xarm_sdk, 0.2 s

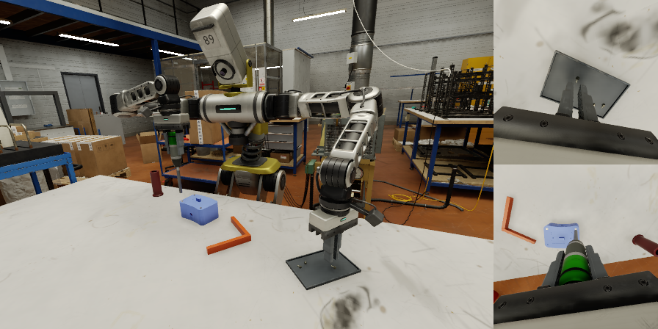R 365 -64 246, 1 0 -100, 3 -100 0, 35. L 430 451 35, 0 0 -100, 83 -56 0, 10. Base. Camera 934 491 406, -86 -44 -28, -44 90 -5
right.set_servo_cartesian([365.2, -64.4, 245.8, -180.0, -0.7, 1.8])
right.set_gripper_position(267)
left.set_servo_cartesian([429.7, 450.9, 34.6, 179.9, 0.1, 56.2])
left.set_gripper_position(75)
base.move(0.0, 0.0, 0.0)

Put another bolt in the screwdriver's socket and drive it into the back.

right.set_servo_cartesian([365.1, -64.4, 246.7, -180.0, -0.7, 1.8])
right.set_gripper_position(189)
left.set_servo_cartesian([429.7, 450.9, 33.6, 179.9, 0.1, 55.7])
left.set_gripper_position(76)
